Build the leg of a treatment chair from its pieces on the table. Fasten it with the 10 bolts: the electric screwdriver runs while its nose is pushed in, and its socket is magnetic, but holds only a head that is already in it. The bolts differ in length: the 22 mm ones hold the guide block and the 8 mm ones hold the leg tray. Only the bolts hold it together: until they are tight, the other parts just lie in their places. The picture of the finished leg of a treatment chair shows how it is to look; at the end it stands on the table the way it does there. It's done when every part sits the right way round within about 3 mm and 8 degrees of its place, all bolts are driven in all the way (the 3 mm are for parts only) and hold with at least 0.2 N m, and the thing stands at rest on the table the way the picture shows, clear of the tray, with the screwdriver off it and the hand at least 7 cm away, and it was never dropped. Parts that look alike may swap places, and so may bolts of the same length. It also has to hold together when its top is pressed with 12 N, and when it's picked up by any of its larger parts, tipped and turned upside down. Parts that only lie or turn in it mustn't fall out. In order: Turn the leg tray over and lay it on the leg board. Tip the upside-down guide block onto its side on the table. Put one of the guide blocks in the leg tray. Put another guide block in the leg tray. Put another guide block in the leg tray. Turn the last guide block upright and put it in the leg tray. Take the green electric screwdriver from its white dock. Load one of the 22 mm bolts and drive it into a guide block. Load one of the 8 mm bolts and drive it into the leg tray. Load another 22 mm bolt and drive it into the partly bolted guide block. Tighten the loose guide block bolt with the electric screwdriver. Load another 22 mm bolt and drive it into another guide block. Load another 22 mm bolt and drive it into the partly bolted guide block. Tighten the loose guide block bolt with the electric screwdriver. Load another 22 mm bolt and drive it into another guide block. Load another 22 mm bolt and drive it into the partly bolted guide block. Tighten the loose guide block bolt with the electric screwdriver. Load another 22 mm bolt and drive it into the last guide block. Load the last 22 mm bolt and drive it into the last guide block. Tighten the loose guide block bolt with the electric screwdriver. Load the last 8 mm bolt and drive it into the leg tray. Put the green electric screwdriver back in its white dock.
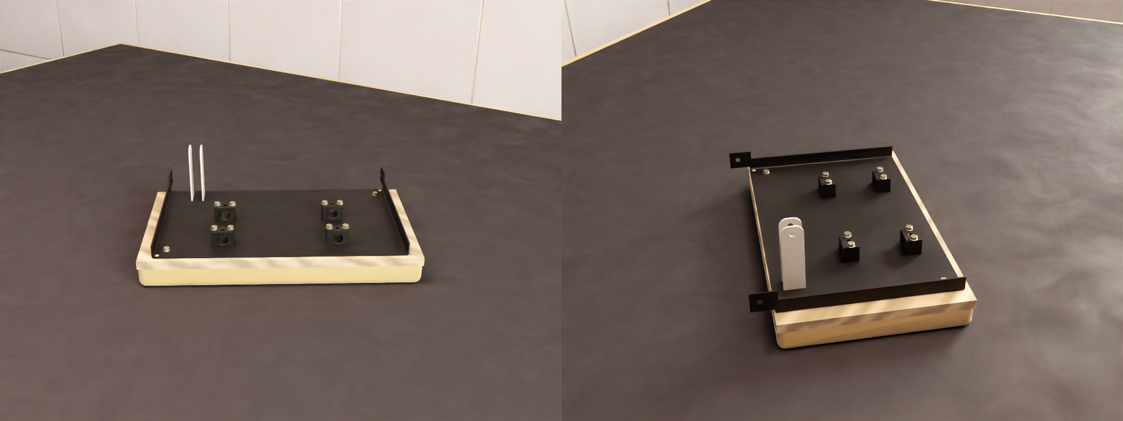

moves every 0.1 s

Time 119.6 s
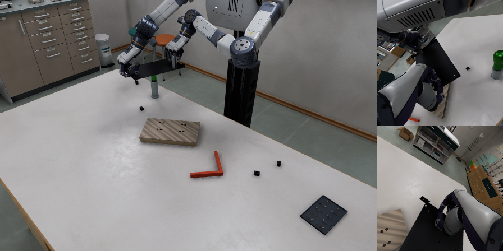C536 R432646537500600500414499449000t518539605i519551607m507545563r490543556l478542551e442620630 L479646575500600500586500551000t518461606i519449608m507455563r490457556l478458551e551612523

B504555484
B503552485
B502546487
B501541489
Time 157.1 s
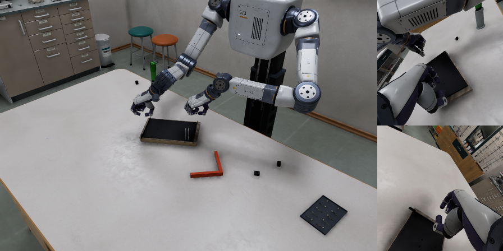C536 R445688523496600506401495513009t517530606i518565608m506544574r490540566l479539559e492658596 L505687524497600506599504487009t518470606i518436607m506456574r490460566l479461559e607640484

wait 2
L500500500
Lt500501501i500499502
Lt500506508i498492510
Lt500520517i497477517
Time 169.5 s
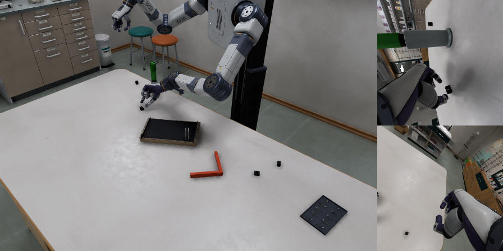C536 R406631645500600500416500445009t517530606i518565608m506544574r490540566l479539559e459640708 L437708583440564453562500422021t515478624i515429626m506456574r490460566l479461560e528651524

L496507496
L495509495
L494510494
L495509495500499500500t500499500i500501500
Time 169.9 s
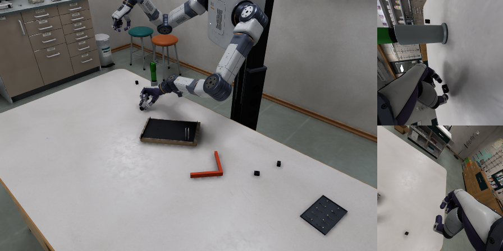C536 R406631645500600500416500445009t517530606i518565608m506544574r490540566l479539559e459640708 L435711581440564452562500422021t515478624i515429626m506456574r490460566l479461560e528652524

L496506496t500495499i500505499l500500499
L497504497t501490498i501510498m500500497r500500497l500500497
Lt500499500i499500500m500500501r500500501l500501500
Li499497501m500500501r500500501
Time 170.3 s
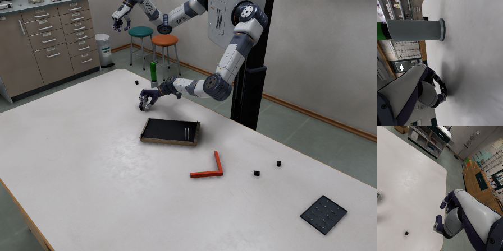C536 R406631645500600500416500445009t517530606i518565608m506544574r490540566l479539559e459640708 L434712581440564452563500422013t515473623i515434625m507456573r490460565l479461558e528652525

Li499495501l500500502
Lt500498501i500505500
hold
Lt500495500
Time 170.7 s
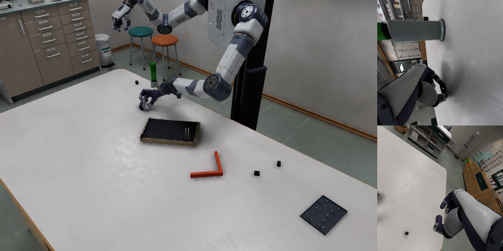C536 R406631645500600500416500445009t517530606i518565608m506544574r490540566l479539559e459640708 L434712581440564452563500422012t515473625i515436625m507456574r490460566l479461560e528652525

Lt500494500i501505500
Lt500495500i501505500
Lt500500499i500501500
Lt500496498i500504498m500500499r500500499l500500499
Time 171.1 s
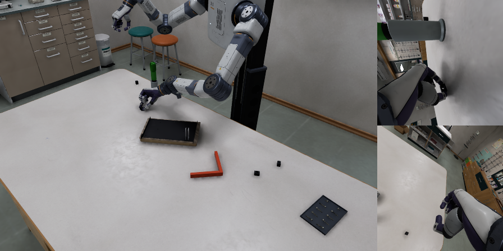C536 R406631645500600500416500445009t517530606i518565608m506544574r490540566l479539559e459640708 L434712581440564452563500422009t515471624i516437626m507456574r490460566l479461560e528652525

Lt501492497i501508497m500500497r500500497l500500497
Lt501488497i501511496l501500497
Lm500500497r500500497
Lm500500497r500500497l501499498
Lm500500497l500500498
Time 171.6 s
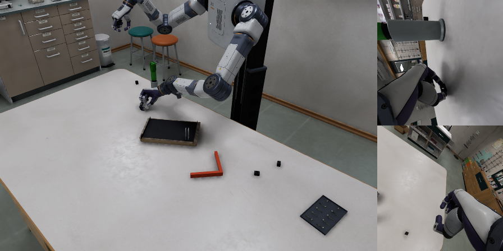C536 R406631645500600500416500445009t517530606i518565608m506544574r490540566l479539559e459640708 L434712581440564452563500422007t515469624i515438625m507456570r490460562l479461556e528652525

Lm500500497r500500497l500500498
Lm500500497r500499497l500500498
Lm500500497l500499498
Lm500500497r500499497l500499498
L500498500m500500497l500499498
L499496500m500500497r500499498
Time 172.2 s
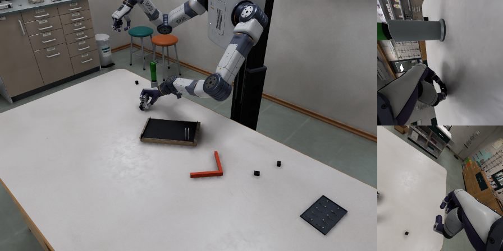C536 R406631645500600500416500445009t517530606i518565608m506544574r490540566l479539559e459640708 L434712581440564452563500422007t515469624i515438625m507456564r490459557l479459552e528652525

L499489500m500499498l500499499
L500482500r500499499l500499499
L500473500r500499499
L500467500e493484488
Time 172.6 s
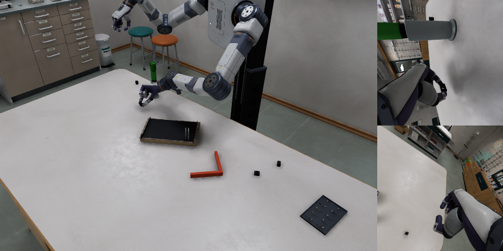C536 R406631645500600500416500445009t517530606i518565608m506544574r490540566l479539559e459640708 L434704581440564452563500422008t515469624i515438625m507455563r490457556l478458551e527650523

L500468500
L500474500
L500484500
hold
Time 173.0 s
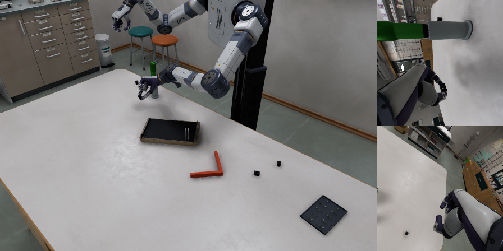C536 R406631645500600500416500445009t517530606i518565608m506544574r490540566l479539559e459640708 L434695581440564452563500422008t515469624i515438625m507455563r490457556l478458551e525645519

hold
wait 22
L500499500501500499500
L499498500505499496500
L498497499510497493500
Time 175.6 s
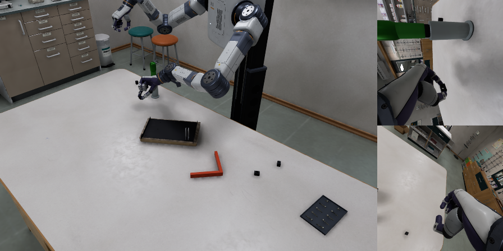C536 R406631645500600500416500445009t517530606i518565608m506544574r490540566l479539559e459640708 L434695581442566453563501422008t515469624i515438625m507455563r490457556l478458551e525644519

L497497498517494488500
L496497496522492484500
L496496495525492481500
L496496495526492481500
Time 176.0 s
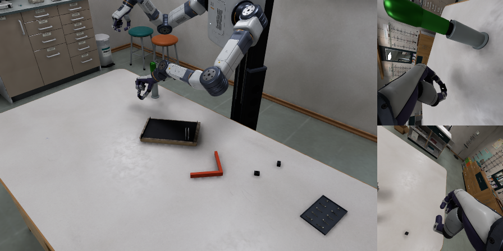C536 R406631645500600500416500445009t517530606i518565608m506544574r490540566l479539559e459640708 L434695580460586469571507430008t515469624i515438625m507455563r490457556l478458551e523640516

L496497496525492481500
L496498496525492481500e493482493
L496498495526492481500
L496499495526491481500
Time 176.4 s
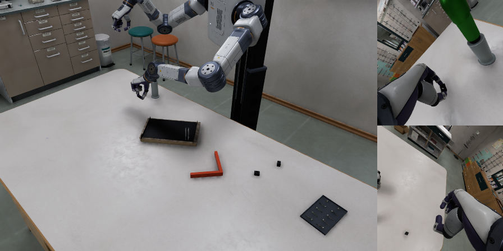C536 R406631645500600500416500445009t517530606i518565608m506544574r490540566l479539559e459640708 L433694580486599498580510441008t515469624i515439625m507455563r490457556l478458551e521633514

L496499495526491481500
L497499495525491481500
L497500495525492481500
L498501496526492482500
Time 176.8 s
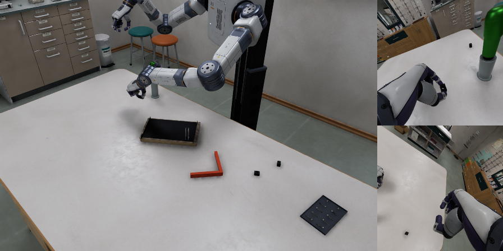C536 R406631645500600500416500445009t517530606i518565608m506544574r490540566l479539559e459640708 L433694579509595531589506454008t515469624i515439625m507455563r490457556l478458551e520633514

L497503497524492483500
L499508497521493485500
L499516498514496490500
L500524499507498495500
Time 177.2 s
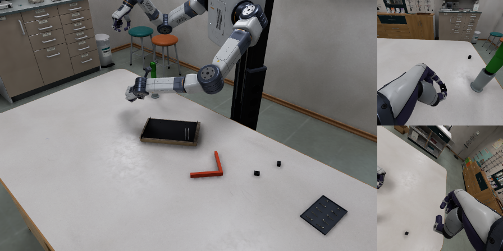C536 R406631645500600500416500445009t517530606i518565608m506544574r490540566l479539559e459640708 L432696578523579557593500463008t515469624i515439625m507455563r490457556l478458551e520640520

L499530500
L500531500
L499525500
L500518500
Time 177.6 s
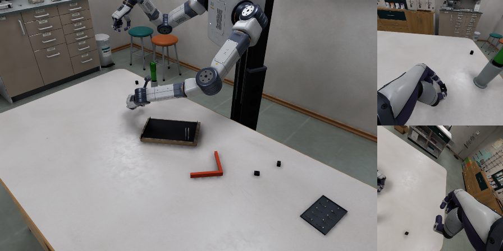C536 R406631645500600500416500445009t517530606i518565608m506544574r490540566l479539559e459640708 L432707578524578558593499463008t515469624i515439625m507455563r490457556l478458551e519646526

L500510500
hold
hold
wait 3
L500502500
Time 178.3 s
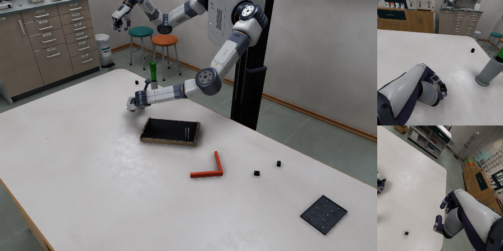C536 R406631645500600500416500445009t517530606i518565608m506544574r490540566l479539559e459640708 L432710578523578558593499463008t515469624i515439625m507455563r490457556l478458551e519647527

L500504500
L500506500
L500505500
L500503500
